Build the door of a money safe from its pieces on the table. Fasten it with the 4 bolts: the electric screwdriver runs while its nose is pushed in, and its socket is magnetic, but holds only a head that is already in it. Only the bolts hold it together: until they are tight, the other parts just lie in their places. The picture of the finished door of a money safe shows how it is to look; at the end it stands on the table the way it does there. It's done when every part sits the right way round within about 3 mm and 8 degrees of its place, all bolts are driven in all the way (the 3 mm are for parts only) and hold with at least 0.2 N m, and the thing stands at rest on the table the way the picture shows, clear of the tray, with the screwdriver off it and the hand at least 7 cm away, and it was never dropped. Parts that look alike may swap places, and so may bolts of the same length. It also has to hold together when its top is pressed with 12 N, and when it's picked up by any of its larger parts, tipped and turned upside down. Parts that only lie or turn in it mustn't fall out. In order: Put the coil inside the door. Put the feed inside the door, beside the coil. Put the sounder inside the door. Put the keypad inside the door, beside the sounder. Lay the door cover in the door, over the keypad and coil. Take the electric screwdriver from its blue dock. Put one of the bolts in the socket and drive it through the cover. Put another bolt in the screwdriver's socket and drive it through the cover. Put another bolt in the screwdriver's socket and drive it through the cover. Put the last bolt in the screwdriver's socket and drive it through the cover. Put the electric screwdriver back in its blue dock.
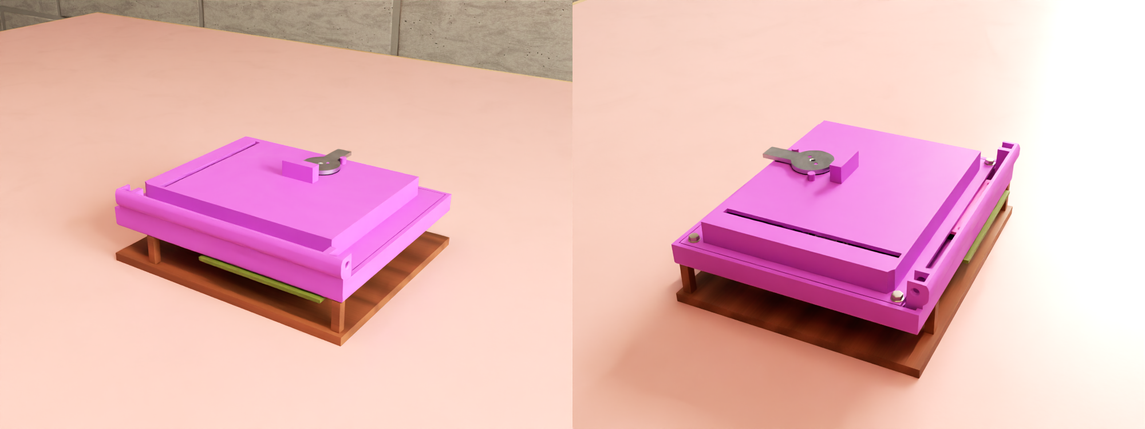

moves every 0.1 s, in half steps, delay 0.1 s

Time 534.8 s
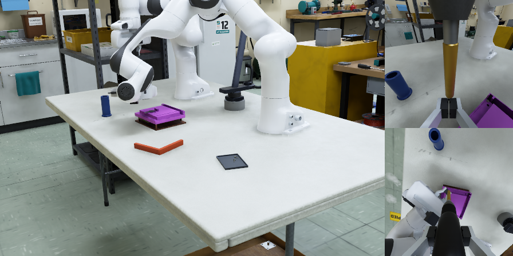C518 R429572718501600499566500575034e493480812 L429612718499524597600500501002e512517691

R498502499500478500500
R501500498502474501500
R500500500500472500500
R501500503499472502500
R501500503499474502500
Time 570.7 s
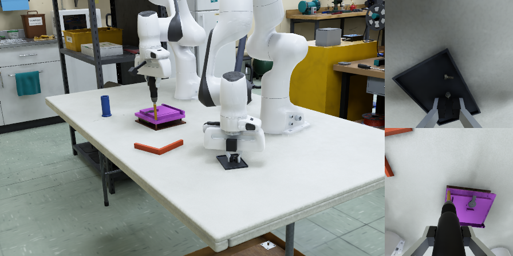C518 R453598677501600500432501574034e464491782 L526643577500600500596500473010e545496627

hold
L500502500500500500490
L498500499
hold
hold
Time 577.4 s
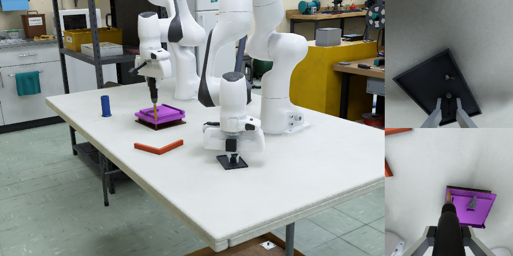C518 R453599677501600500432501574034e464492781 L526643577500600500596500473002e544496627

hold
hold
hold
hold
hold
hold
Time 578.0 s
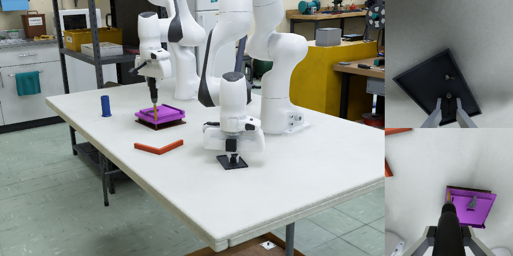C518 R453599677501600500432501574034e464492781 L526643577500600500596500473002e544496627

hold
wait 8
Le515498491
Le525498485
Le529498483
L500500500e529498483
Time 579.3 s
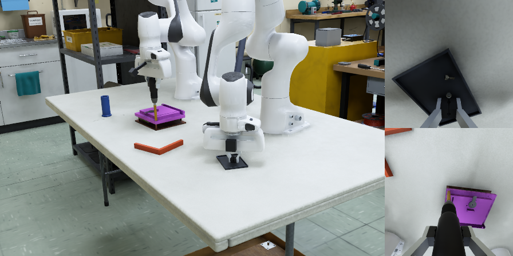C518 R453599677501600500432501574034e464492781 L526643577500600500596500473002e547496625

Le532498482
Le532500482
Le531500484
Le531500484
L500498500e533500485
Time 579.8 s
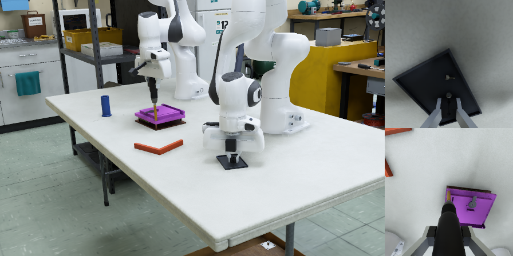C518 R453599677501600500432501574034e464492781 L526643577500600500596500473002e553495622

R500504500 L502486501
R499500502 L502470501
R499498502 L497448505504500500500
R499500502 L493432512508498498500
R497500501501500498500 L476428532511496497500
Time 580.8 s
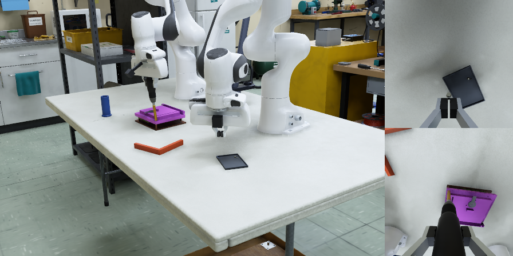C518 R450598676509600502433504574034e461493780 L514624592503599515597500476002e561484641

R470504491506500478500 L429490590526494495500
R469504490506500478500 L433492590526496495500
R472506492505500480500 L435492591528496496500
R475506494503500483500 L436492594528494496500
R482506496503502488500 L436490594529494494500
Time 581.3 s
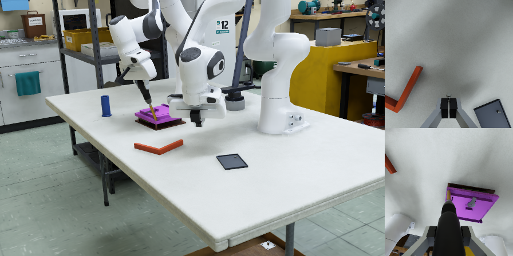C518 R443599674530595509434514574034e451500776 L497622616507593536598500481002e556485643

R489504495502500492500 L434488593531494495500
R492498498 L434490593530494497500e475518468
R493490500 L431492594530494497500
R494478499 L432492592530494497500
R497466498 L432492592532494498500
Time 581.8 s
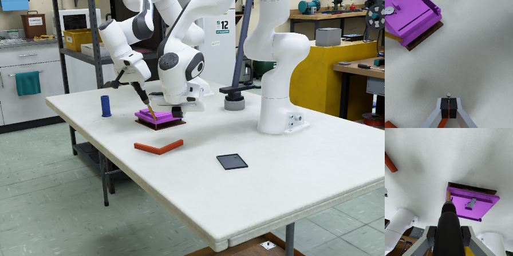C518 R440600673537592510435517574034e448503775 L479619640508581558599500486002e549489638

R499450506501500503500 L433494590532494498500
R493438519499500506500 L434496589530494497500
R487436544497500512500 L434494589530492497500
R483446570496500518500 L435494591529492499500
R481454585494500522500 L431494589526494499500
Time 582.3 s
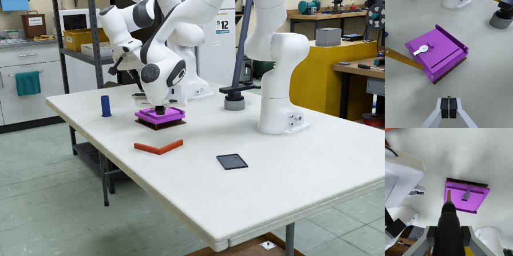C518 R438585679530595509434514574034e457492785 L460617666506560580600500492002e537500627

R480456591494500522500 L431492589526494499500
R479456592495500523500 L433490590526494499500e454554476
R479456592494500525500 L433490590526492499500
R479456588495500523500 L432488592524492498500
R480458584496500518500 L432488592523494500500
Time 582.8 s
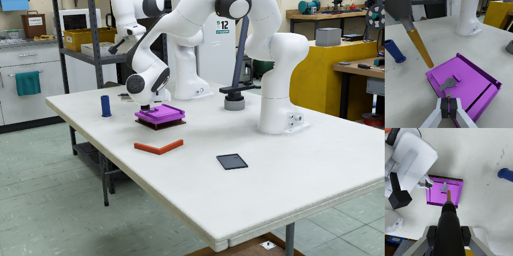C518 R433575701511599502433506574034e476482801 L444615687503542590600500497002e527511623

R483466570499502513500 L438490594521494501500
R488474551500500507500 L448494593519494500500
R492482533501500503500 L467496585514496499500
R497488517 L482500571510496499500
R498494508 L491504549
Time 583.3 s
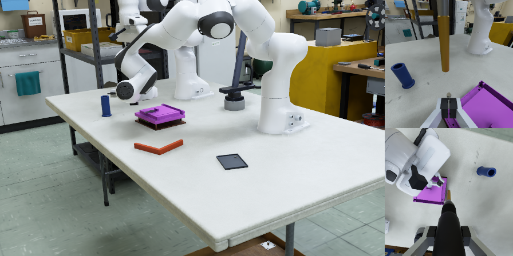C518 R429567718501600499432501574034e493480812 L430612710500526597600500500002e515523626

R498496503 L498504529503498499500
R499498502 L501502514
L500502507
L500502504
R500498500
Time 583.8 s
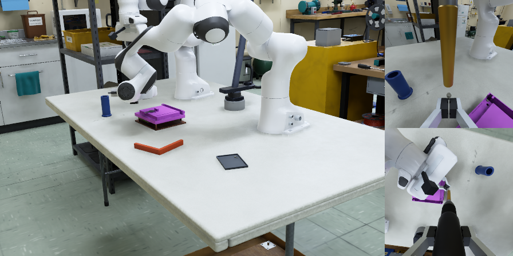C518 R429567719501600500433501574034e494480813 L429612718499524597600500502002e512526628

hold
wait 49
R500500500
R500508500
R502516501
R502520501
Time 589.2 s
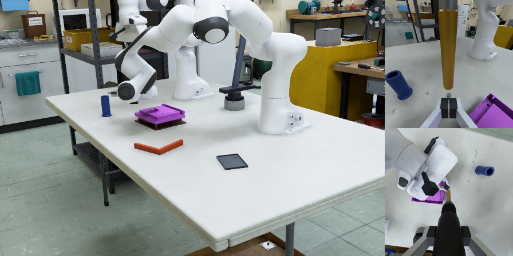C518 R429568719501600500433501574034e494480813 L428612718499524597600500502002e512526628

R500518500
R500514500
R500508500500502500500
R498504499500510500500
R498502499500520500500
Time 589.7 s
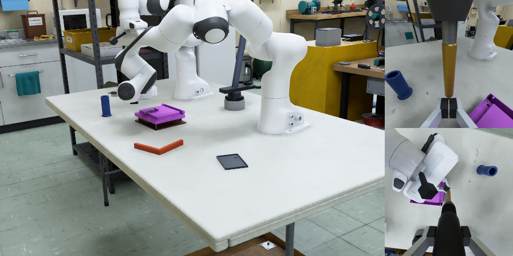C518 R429572719501600500434500575034e492480812 L428612718499524597600500502002e512526628

R501500498500526500500
R503498499500528500500
R503498499500528500500
R502500501500528500500
R501500503500528500500
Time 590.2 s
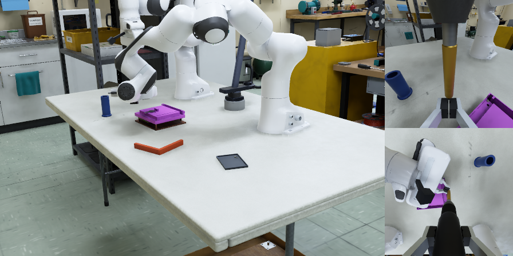C518 R429572719501600500454500589034e492480812 L429612718499524597600500502002e512526628

R498500503500528500500
R497500501500526500500
R498500496500526500500
R499500497500528500500
R500500500500528500500
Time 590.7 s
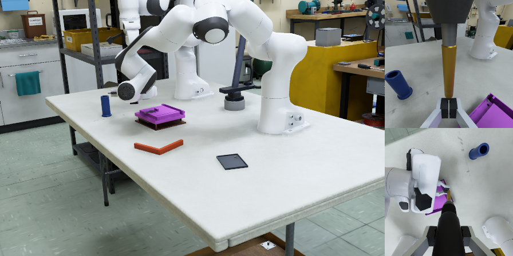C518 R429572719501600500479501598034e493480811 L428613718498524597600499502002e512526628

R502500501500526500500
R502500501500526500500
R502500501500528500500e510502495
R500500500500528500500
R500500500502526501500
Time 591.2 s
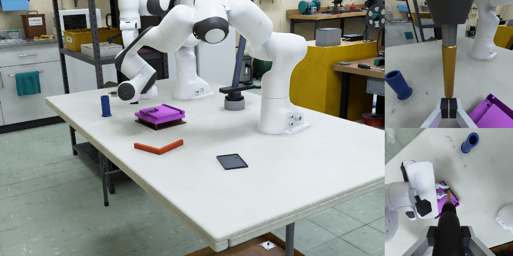C518 R429572719501600499505501600034e494480811 L429612718499524597600500502002e512526628

R498498499500526500500
R500498500500528500500
R500498500502528501500
R501496498502528501500
R499496497500526500500
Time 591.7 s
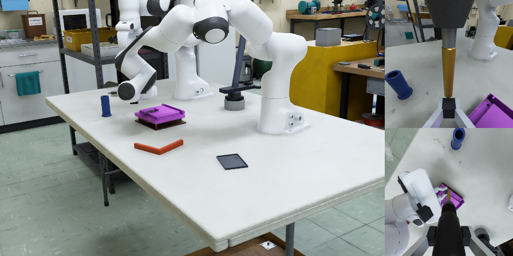C518 R429573719501600500530500595034e495481810 L428612718498524597600499502000e512526628

R498498499498526499500
R500498500500494500500
hold
hold
hold
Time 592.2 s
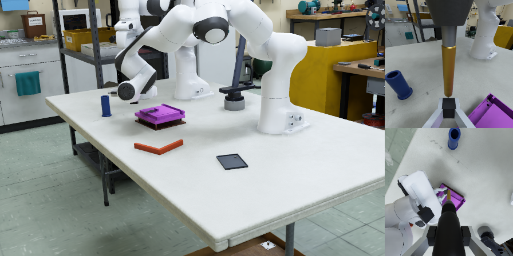C518 R429572719501600500535500594034e495481810 L428612718499524597600500502000e512526628

hold
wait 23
L500498493
L499496478
R501496498 L502492454498498499500
R502488492 L508490432496496500500
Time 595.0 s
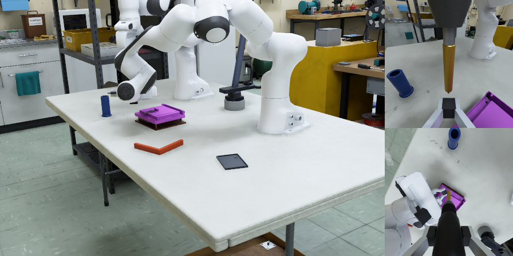C518 R429572719501600500535500594034e495481810 L428612715498524597600499502000e513526627

R504494482500486500500 L520490416490492501500
R509520466500460500500 L539494409484488500500
R513544456500440500500 L551498405480486497514
R516554454498430499500 L556502405479484496510
R513554459498432499500 L554504404476484497500
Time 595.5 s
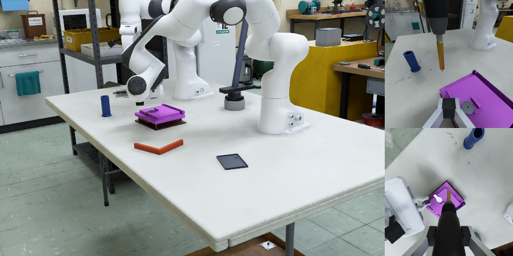C518 R431577711501600501503499600034e488480807 L437610692488536593599500513005e525513623

R512556470498444499500 L552504403474484496500
R508550484497462501500 L552506403474482493500
R504536493499482502500 L554506404472480492500e556446534
R501520498 L557506403473480491500
R500510500500500500500 L559506403473480491500
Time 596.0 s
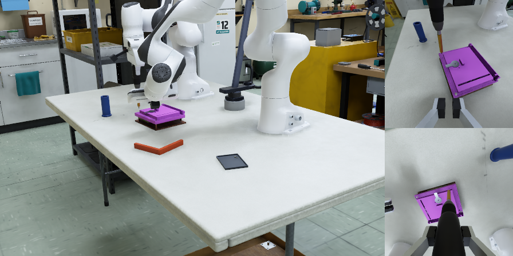C518 R433590705501600500467500594034e476482801 L452612666475557578595500530010e541496629

R500504500 L560506405471480490500
L561508408472478488500
L563508412473478486500
L570506412472478485500
L573504415473478483500
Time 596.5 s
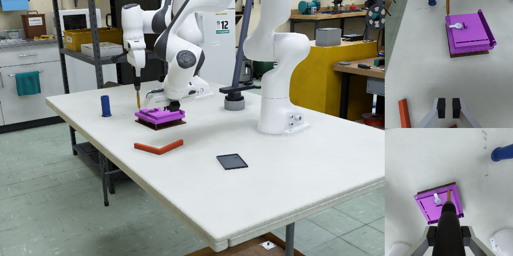C518 R433591705501600500467500594034e475482800 L468614642468576556587500549010e552486643

L574506416474478482500
L578506421474478482500
L581502421475478480500
L584498420476478481500
L586500421478478479500
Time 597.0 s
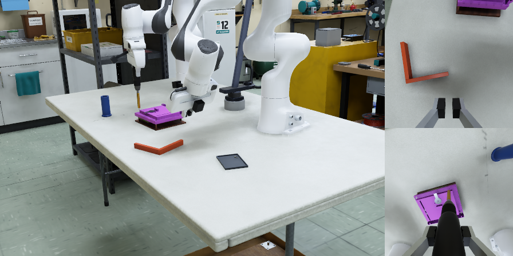C518 R433591706501600500467500594034e475482800 L489614620473591531575500566010e559482656

L586502424479480480500
L584504424480480479500
L582506426482480480500
L582508426484482481500
L578518430485484482500
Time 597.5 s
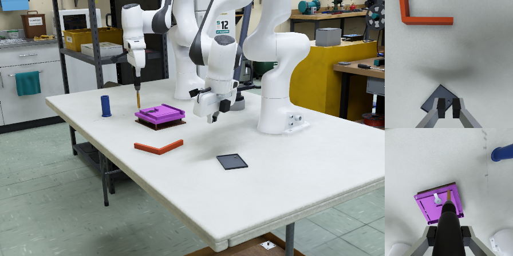C518 R433591706501600500467500594034e475482800 L512615600486598511561500579010e562481660

L563536442487486483500
L550552456489488484500
L534560471491490488500
L519562484493492493500
L508550495
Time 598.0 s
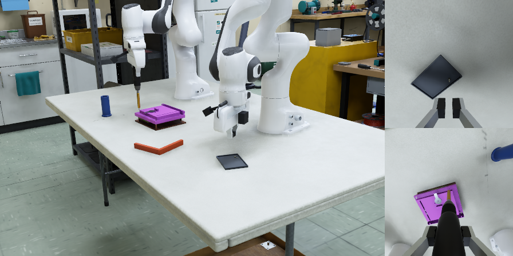C518 R433591706501600500467500594034e475482800 L526627588499600501552499586010e565483642

L502532501498500499500
L499516502
L500510500
L500506500
hold
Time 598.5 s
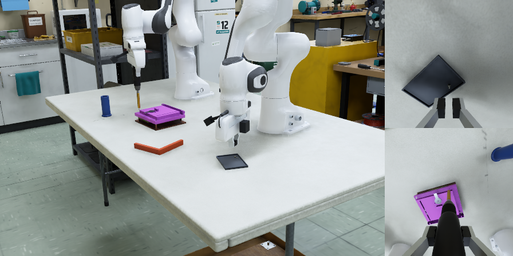C518 R433591705501600500467500594034e475482800 L527633587500600500551500586010e565487631

hold
hold
hold
hold
hold
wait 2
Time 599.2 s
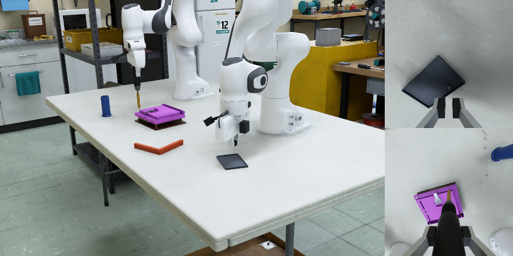C518 R433591706501600500467500594034e475482800 L527633587500600500551500586010e565487631

hold
hold
hold
hold
hold
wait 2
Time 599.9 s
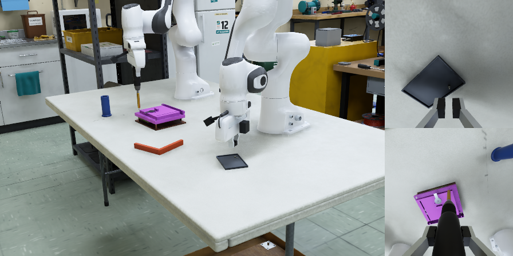C518 R433591706501600500467500594034e475482800 L527633587500600500551500586010e565487631

hold
hold
hold
hold
hold
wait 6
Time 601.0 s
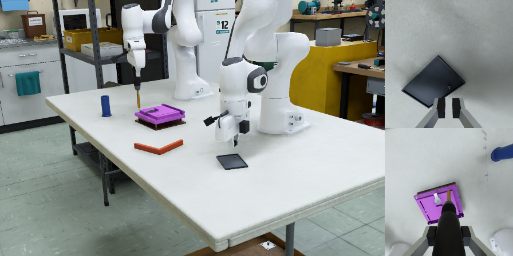C518 R433591706501600500467500594034e475482800 L527633587500600500551500586010e565487631

hold
hold
hold
hold
hold
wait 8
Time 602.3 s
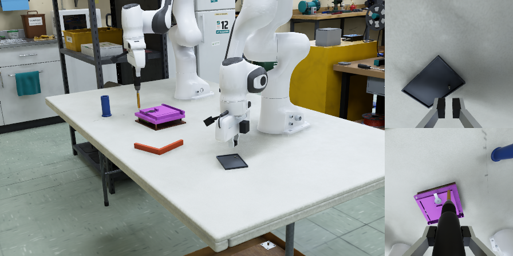C518 R433591706501600500467500594034e475482800 L527633587500600500551500586010e565487631

hold
hold
hold
hold
hold
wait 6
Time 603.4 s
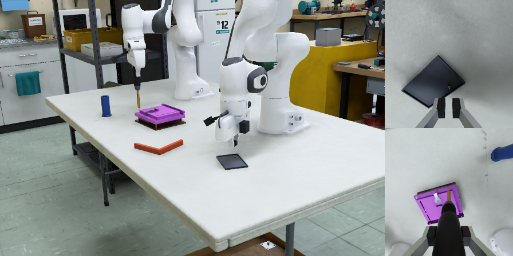C518 R433591706501600500467500594034e475482800 L527633587500600500551500586010e565487631

hold
hold
hold
hold
hold
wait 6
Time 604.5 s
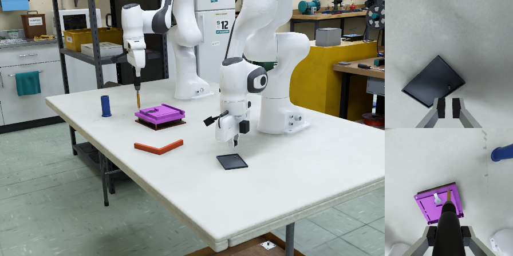C518 R433591706501600500467500594034e475482800 L527633587500600500551500586010e565487631

hold
hold
hold
hold
hold
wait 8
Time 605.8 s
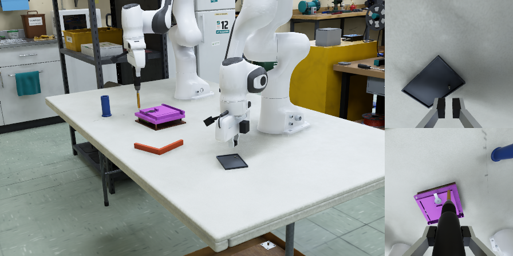C518 R433591706501600500467500594034e475482800 L527633587500600500551500586010e565487631

hold
hold
hold
hold
hold
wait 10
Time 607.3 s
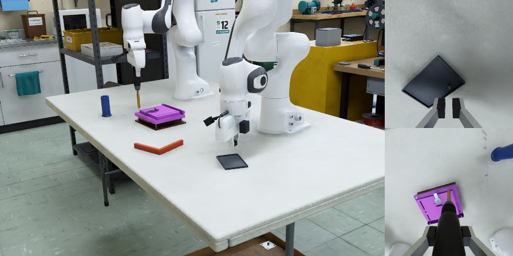C518 R433591706501600500467500594034e475482800 L527633587500600500551500586010e565487631

hold
hold
hold
hold
hold
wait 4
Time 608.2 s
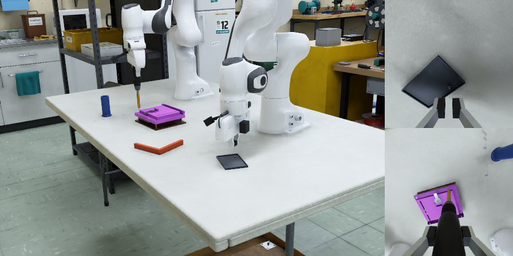C518 R433591706501600500467500594034e475482800 L527633587500600500551500586010e565487631

hold
hold
hold
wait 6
R500502500
R499506502
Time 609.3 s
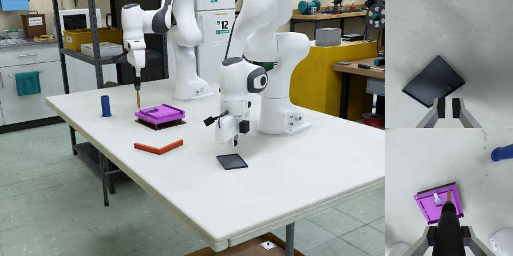C518 R433591706501600500467500594034e475482800 L527633587500600500551500586010e565487631

R499510502
R500510500
R500510500
R500508500
R500508500
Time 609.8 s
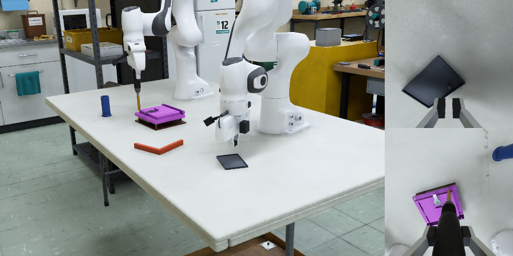C518 R433594706501600500467500594034e474483800 L527633587500600500551500586010e565487631

R500506500
R500504500
R502502501
hold
R503500499
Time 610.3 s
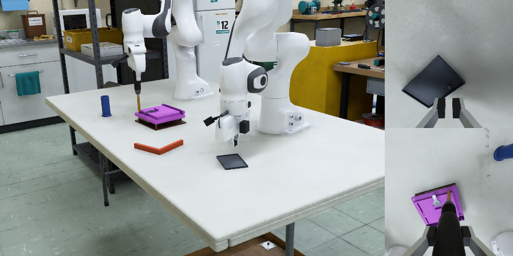C518 R433596706501600500467500594034e473483799 L527633587500600500551500586010e565487631

R502500501
hold
R499500502
R497500501501500498500
hold
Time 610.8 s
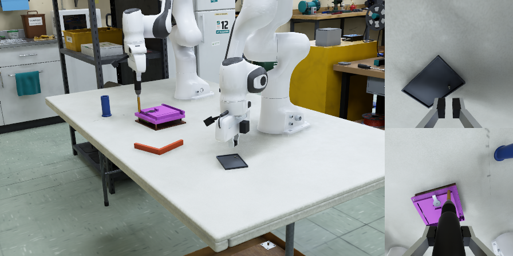C518 R433596706500600500467500594034e473483799 L527633587500600500551500586010e565487631

R498500499
R501498498
hold
R503500499
R500502500
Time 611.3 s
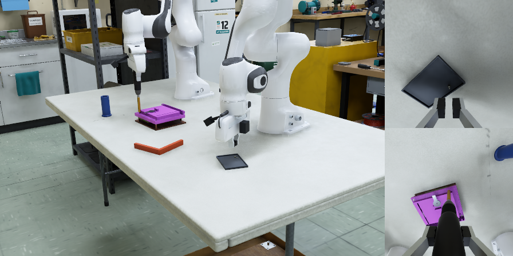C518 R433596706501600500467500594034e472483799 L527633587500600500551500586010e565487631

R500504500
R500504500
R500504500
hold
hold
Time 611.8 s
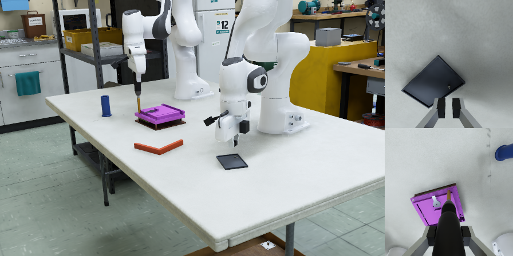C518 R433597706501600500467500594034e472483798 L527633587500600500551500586010e565487631

hold
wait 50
L500504500500496500504
R500504500 L500516500500484500500
R499506502 L498528499500476500500
R499508502 L498534499500476500500
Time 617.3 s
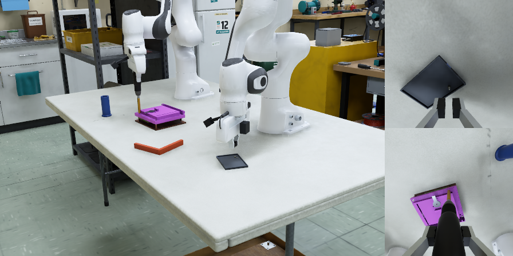C518 R433597706501600500467500594034e472483798 L527634587500600500547500588014e565488630

R497508501 L499532497500482500497
R500508500 L500526500
R500508500 L500518500
L500512500e483508497
R499506502 L501506498
